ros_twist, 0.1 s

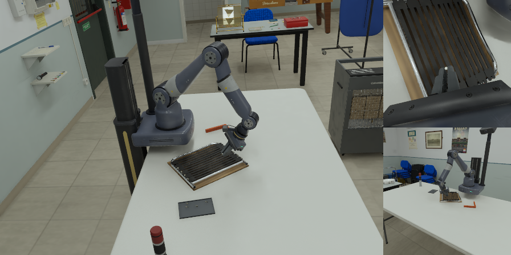R 343 -159 64, -57 8 -82, -42 83 38, 6. Base. Camera 399 -1564 986, -13 87 -48, 99 9 -10

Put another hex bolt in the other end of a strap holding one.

twist: {linear: {x: 0.066, y: 0.175, z: -0.022}, angular: {x: -0.74, y: -0.24, z: 0.38}}
gripper: {position: 0.000}
cmd_vel: {linear: {x: 0.000, y: 0.000}, angular: {z: 0.00}}
